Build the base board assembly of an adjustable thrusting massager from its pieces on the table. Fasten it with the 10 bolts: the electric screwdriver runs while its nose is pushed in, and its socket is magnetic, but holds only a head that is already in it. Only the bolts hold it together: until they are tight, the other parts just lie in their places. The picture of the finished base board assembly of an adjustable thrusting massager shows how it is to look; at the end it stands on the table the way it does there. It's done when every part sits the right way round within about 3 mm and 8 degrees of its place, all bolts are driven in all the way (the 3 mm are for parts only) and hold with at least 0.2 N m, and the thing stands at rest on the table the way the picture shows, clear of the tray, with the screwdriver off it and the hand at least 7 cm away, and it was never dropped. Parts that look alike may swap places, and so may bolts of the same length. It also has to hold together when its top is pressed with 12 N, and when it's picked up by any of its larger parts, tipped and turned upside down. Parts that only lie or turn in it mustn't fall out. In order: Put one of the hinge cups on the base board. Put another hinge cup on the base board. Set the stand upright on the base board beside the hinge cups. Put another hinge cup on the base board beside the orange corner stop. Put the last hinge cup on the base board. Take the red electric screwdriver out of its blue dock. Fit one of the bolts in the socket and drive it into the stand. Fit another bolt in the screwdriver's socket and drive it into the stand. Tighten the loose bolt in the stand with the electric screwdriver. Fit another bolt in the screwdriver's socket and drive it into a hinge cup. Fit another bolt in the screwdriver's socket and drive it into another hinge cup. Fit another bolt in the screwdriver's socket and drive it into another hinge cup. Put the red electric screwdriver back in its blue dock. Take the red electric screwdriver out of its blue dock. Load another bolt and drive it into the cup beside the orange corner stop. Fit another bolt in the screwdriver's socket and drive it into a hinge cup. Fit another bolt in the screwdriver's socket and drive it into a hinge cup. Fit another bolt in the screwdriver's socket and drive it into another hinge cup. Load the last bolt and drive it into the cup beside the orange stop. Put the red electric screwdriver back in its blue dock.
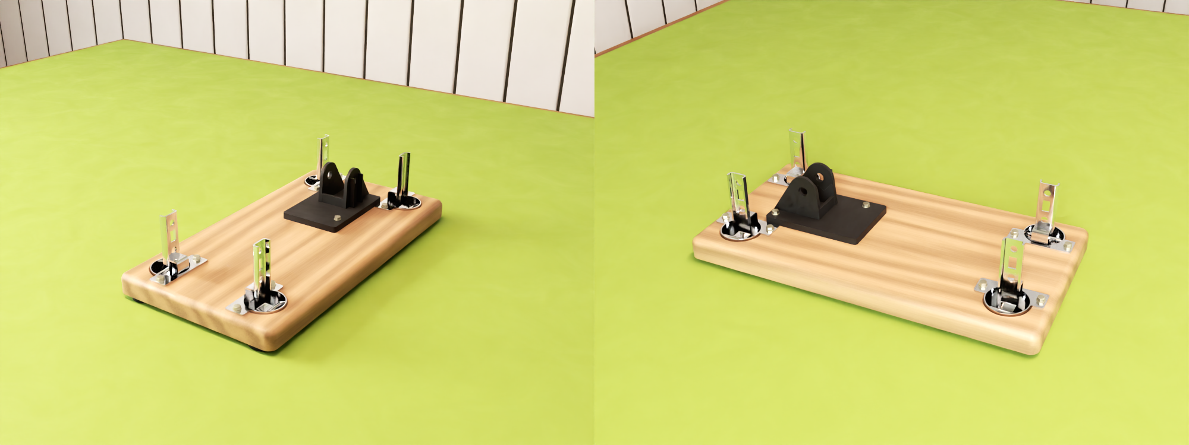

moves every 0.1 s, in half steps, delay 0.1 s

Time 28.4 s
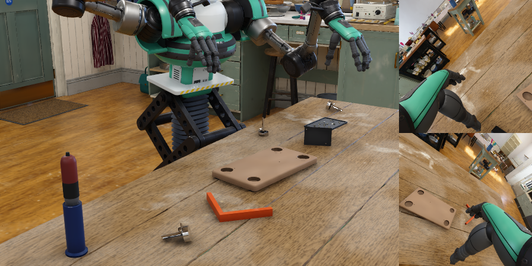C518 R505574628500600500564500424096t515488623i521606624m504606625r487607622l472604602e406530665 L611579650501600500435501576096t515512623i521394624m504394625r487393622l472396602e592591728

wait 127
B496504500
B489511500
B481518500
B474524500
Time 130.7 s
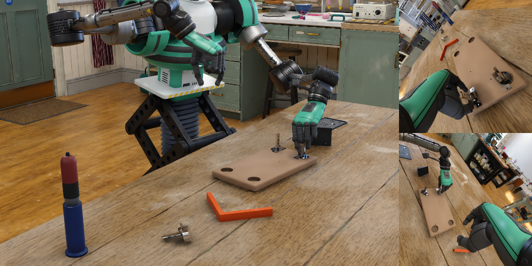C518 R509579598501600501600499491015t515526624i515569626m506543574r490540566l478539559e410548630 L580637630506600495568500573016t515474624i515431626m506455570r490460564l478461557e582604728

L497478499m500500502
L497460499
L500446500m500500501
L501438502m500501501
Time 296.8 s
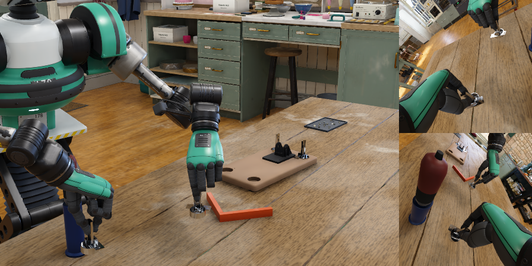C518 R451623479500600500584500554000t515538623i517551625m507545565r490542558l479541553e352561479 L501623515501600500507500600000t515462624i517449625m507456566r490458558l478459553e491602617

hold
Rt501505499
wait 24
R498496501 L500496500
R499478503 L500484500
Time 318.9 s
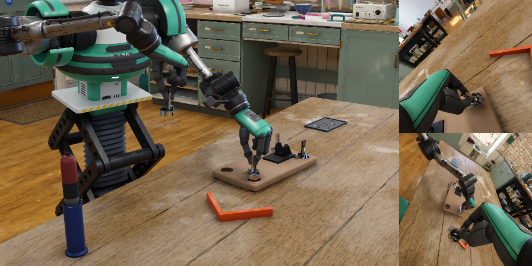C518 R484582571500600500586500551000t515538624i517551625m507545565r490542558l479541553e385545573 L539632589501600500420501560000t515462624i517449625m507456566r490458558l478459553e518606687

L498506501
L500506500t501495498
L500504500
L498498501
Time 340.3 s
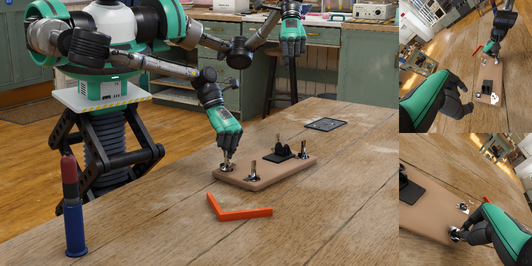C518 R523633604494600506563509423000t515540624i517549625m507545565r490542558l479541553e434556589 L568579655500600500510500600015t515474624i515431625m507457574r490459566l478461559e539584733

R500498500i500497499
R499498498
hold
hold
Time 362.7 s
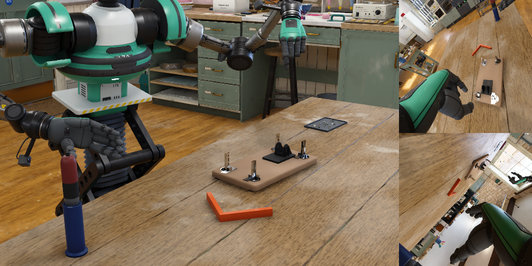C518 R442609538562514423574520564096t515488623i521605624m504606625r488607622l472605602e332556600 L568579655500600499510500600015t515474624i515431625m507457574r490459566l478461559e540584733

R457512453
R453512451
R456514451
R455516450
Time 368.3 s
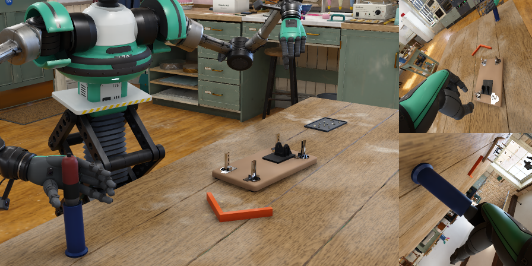C518 R445615492563515424574519564096t515488623i521605624m504606625r488607622l472605602e360567580 L568579655500600499510500600015t515474624i515431625m507457574r490459566l478461559e540584733

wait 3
Rt503507502i500484503m500494500r500499500
Rt509524504i500450493m501468496r500479502l501493504
Rt514559493i499437464m501439468r501445487l503463507
Rt515563481i499461437m501446446r502436456l506436486
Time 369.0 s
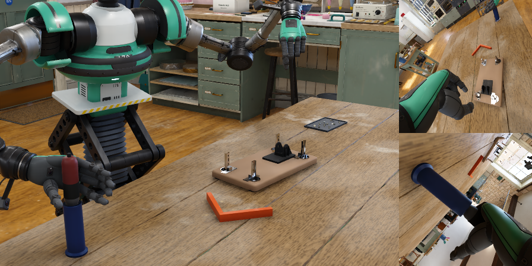C518 R445615492563515423574519564074t519497626i521580629m504593625r488600623l472603603e360567580 L568579655500600499510500600015t515474624i515431625m507457574r490459566l478461559e540584733

Rt510544480i500491453m500474449r502458442l505444454
Rt505521484i500504479m501495476r501487458l500475449
Rt502509492i500502490m501500491
Rt500506495i500503490m500501491r501501489l501504484
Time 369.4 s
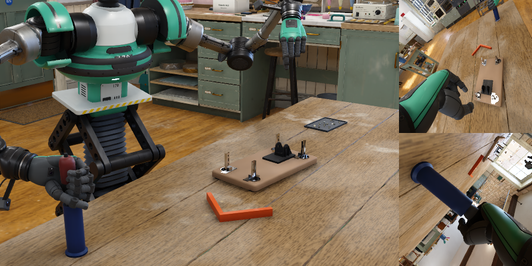C518 R445615492563515423574519564000t534558608i520538574m505539575r490535572l477534570e360567579 L569579655500600500510500600015t515474624i515431625m507457574r490459566l478461559e540584733

Ri500504489m500501490r501502487l500504484
Ri500505489m500501489r501503486l502504484
R497494502t500502499i500506488m500502488r500504485l502505483
R498478501t500503498i501507488m500503487r500505484l502506482
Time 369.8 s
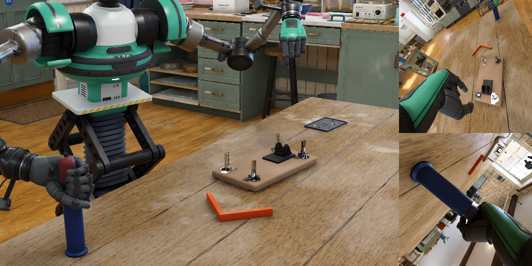C518 R445615492563514423574519564000t535562604i520537572m505538574r490534571l477533569e360567579 L569579655500600500510500600015t515474624i515431625m507457574r490459566l478461559e540584733

R498454501i501508487m500503486r500505483l501507481
R498430501t499503497m500504486r500506483l501509481
R500418500i500508487m500505485r500507482
R503414501m500506485l501509480
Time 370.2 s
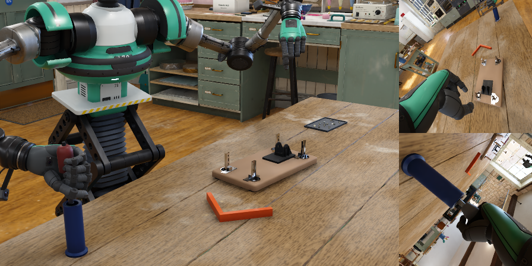C518 R445607492562514423574519564000t535563604i520537571m505537572r491534570l477533568e357564580 L568579655500600500510500600015t515474624i515431625m507457574r490459566l478461559e540584733

R503414501i500508487r500507481
R502412499
R502412499i500507486m500506484r500507480l502507479
R500416500l502507478e493470504
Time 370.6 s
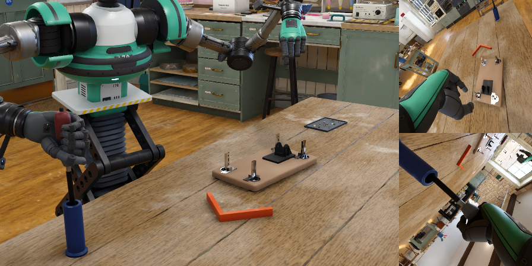C518 R445589491562514423574520564000t535563603i520537571m505537572r491534570l478533568e354558581 L568579655500600500510500600015t515474624i515431625m507457574r490459566l478461559e540584733

R497424502m500506484r499507480
R497440502m500506484r499507480
R499460503m500506483r499507479l501508478
R500480500
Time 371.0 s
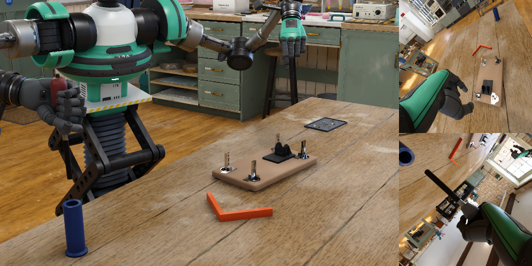C518 R445574492563514423574519564000t535563603i520536570m506536572r491533569l478531568e353553582 L568579655500600500510500600015t515474624i515431625m507457574r490459566l478461559e540584733

Rm500505483l501508477
Rt499502499r500507478
Rm500506482
hold
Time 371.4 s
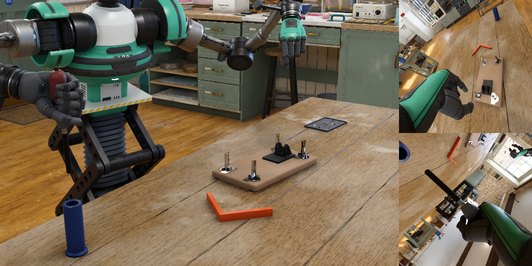C518 R445571491563514423574519564000t535562603i520536570m506536571r491532569l479530567e353553582 L568579655500600500510500600015t515474624i515431625m507457574r490459566l478461559e540584733

Rr499508477l501509477
hold
Rm499506482
hold
Rl502510477
hold
Ri499509487
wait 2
Rl501509477
hold
Rr499509478
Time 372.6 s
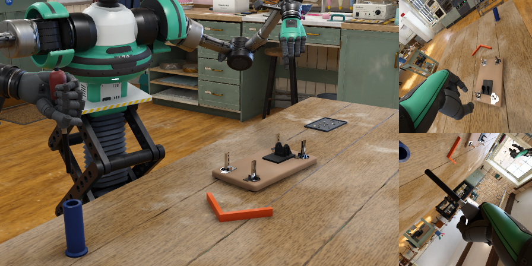C518 R445571491563514423574519564000t535562603i520536570m506535571r491530568l479530567e353553582 L568579655500600500510500600015t515474624i515431625m507457574r490459566l478461559e540584733

Rl500509477
hold
Ri500509488
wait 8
Rl500509477
hold
hold
B500501500
B499505500
B499511500
Rr499510479 B498518500
B497526500
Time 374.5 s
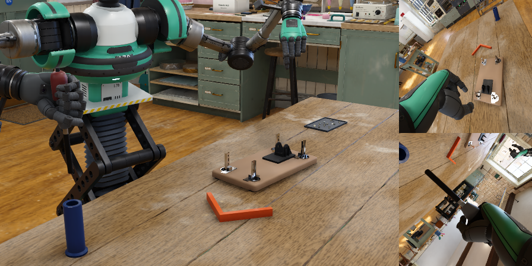C518 R446572492563514423574519564000t535562603i520536570m505535571r491530568l478529567e354553584 L569579656501600500510500600015t515474624i515431625m507457574r490459566l478461559e542584734

B495533500
B495539499
B494544499
B494549500
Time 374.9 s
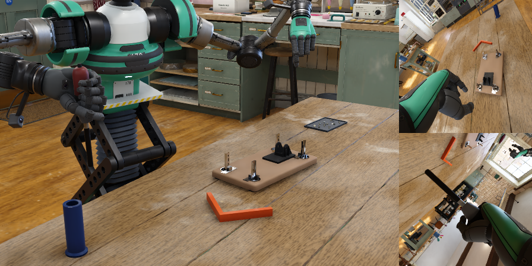C518 R456571503563514423574519564000t535562603i520536570m505535571r491530568l478529567e363553593 L579579666501600500510500600015t515474624i515431625m507457574r490459566l478461559e551584744

B493553500
B493556499
R502496503 B493559499
B493560500
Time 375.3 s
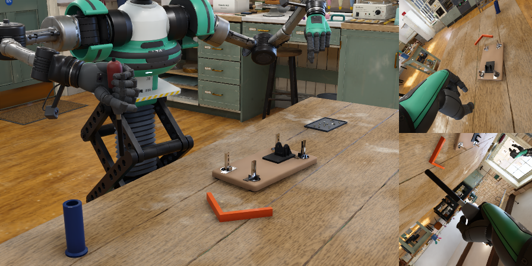C518 R471571518562514423574519564000t535562603i520536570m505535571r491530568l478529567e379553610 L595579682500600500510500600015t515474624i515431625m507457574r490459566l478461559e566584760

B492561500
B492561499
Rr498510480 B492560499
B493557500
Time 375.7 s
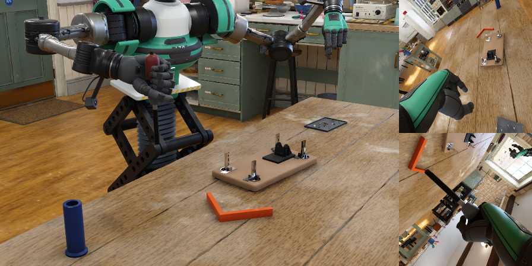C518 R489571537562514423574519564000t535562603i520536570m505535571r491530568l478529567e397553628 L613579700500600500510500599015t515474624i515431625m507457574r490459566l478461559e585584778

Ri500509489 B493553500
B494550499
B494545499
B495540500
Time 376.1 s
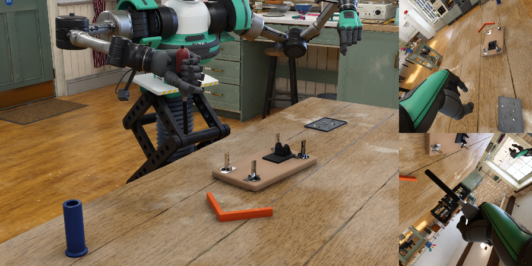C518 R505571554562514423574520564000t535562603i520536570m505535571r491530568l478529567e413553645 L629580717500600499510501599015t515474624i515431625m507457574r490459566l478461559e601584795

Rr499510480 B496534500
B497528500
B497520500
B498513500
